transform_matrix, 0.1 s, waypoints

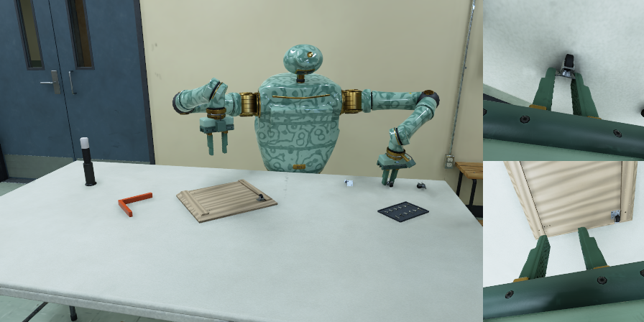R 530 -362 215, 0 0 -100, -42 91 0, 40. L 375 332 16, -22 -3 -98, 14 -99 0, 23. Base. Camera 1797 -310 578, -95 2 -30, 3 100 -2
right matrix: -0.905 -0.424 0.002 0.530 -0.424 0.905 0.000 -0.362 -0.002 -0.001 -1.000 0.215; gripper: 0.040
left matrix: 0.966 0.138 -0.218 0.375 0.135 -0.990 -0.029 0.332 -0.220 -0.001 -0.976 0.016; gripper: 0.023
base: 0.000 0.000 0.000

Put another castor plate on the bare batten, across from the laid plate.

right matrix: -0.907 -0.422 0.001 0.540 -0.422 0.907 0.013 -0.330 -0.006 0.012 -1.000 0.251
left matrix: 0.967 0.135 -0.218 0.374 0.132 -0.991 -0.029 0.332 -0.220 -0.001 -0.975 0.016; gripper: 0.000
